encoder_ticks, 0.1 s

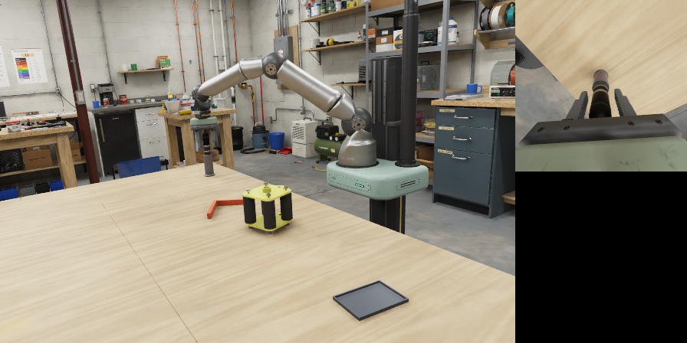R joints 37 47 -22 66 17 70 62, 469 -482 139, 0 1 -100, 87 -50 0, 49. Torso joints 429. Base. Camera 1103 1093 426, -47 -85 -24, -86 50 -7
2464,2583,1797,2800,2243,2845,2751,49,429,0,0,2048

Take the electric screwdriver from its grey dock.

2460,2581,1794,2803,2239,2841,2753,9,429,0,0,2048
